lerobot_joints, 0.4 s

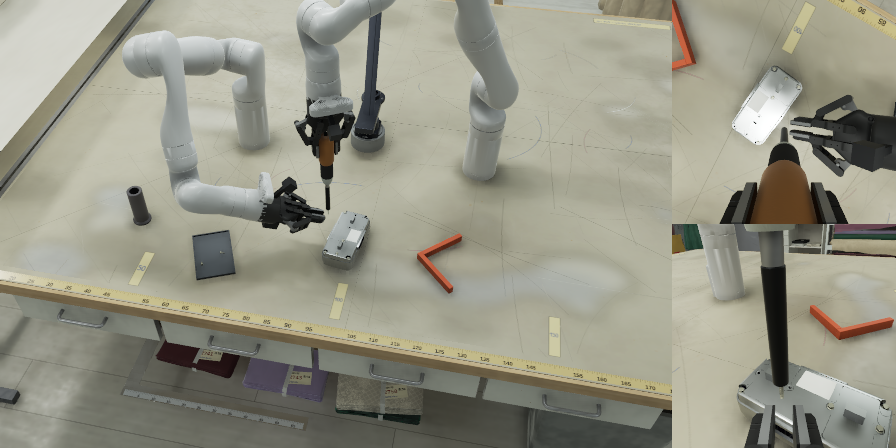R joints -11 59 -20 98 -48 65 -34, 424 -58 102, -38 82 -42, 91 41 -3, 12. L joints 49 26 5 71 -1 83 -73, 407 -28 313, 1 2 -100, 47 -88 -1, 36. Camera 1592 258 1328, -68 -15 -72, -21 98 -1
{"right_j1.pos": -10.5, "right_j2.pos": 59.0, "right_j3.pos": -19.7, "right_j4.pos": 98.4, "right_j5.pos": -47.6, "right_j6.pos": 64.7, "right_j7.pos": -34.1, "right_grip.pos": 14, "left_j1.pos": 49.4, "left_j2.pos": 26.5, "left_j3.pos": 5.1, "left_j4.pos": 71.0, "left_j5.pos": -1.3, "left_j6.pos": 82.7, "left_j7.pos": -72.5, "left_grip.pos": 42}

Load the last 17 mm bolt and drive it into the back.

{"right_j1.pos": 3.4, "right_j2.pos": 45.4, "right_j3.pos": -16.3, "right_j4.pos": 109.4, "right_j5.pos": -55.9, "right_j6.pos": 46.4, "right_j7.pos": -53.5, "right_grip.pos": 14, "left_j1.pos": 48.0, "left_j2.pos": 17.1, "left_j3.pos": 5.0, "left_j4.pos": 87.6, "left_j5.pos": -0.5, "left_j6.pos": 75.5, "left_j7.pos": -71.0, "left_grip.pos": 1}
